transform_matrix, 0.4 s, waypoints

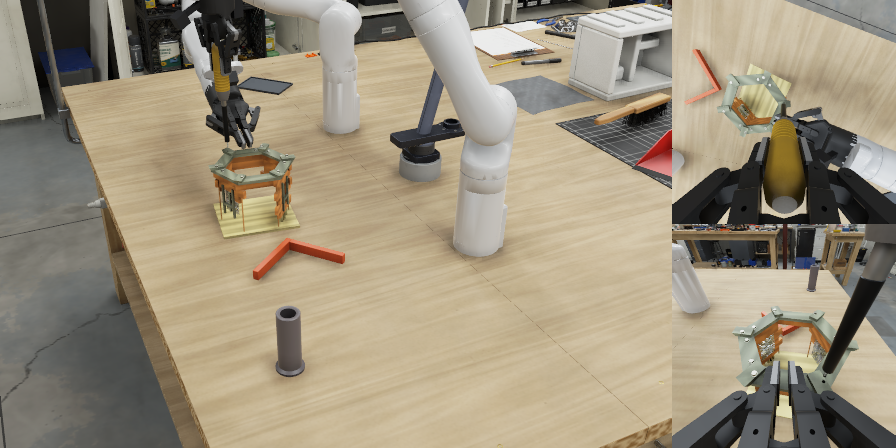R 421 -49 154, -3 91 -42, 100 3 0, 8. L 463 -34 335, 0 -1 -100, 29 -96 0, 30. Camera 864 1395 827, -36 -78 -51, -91 42 0
right matrix: -0.015 1.000 -0.028 0.421 0.420 0.031 0.907 -0.049 0.907 0.002 -0.420 0.154; gripper: 0.008
left matrix: 0.956 0.293 -0.003 0.463 0.293 -0.956 -0.005 -0.034 -0.004 0.004 -1.000 0.335; gripper: 0.030

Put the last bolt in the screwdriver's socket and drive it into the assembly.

right gripper: 0.009
left matrix: 0.956 0.293 0.009 0.463 0.293 -0.956 -0.001 -0.036 0.008 0.004 -1.000 0.331; gripper: 0.000
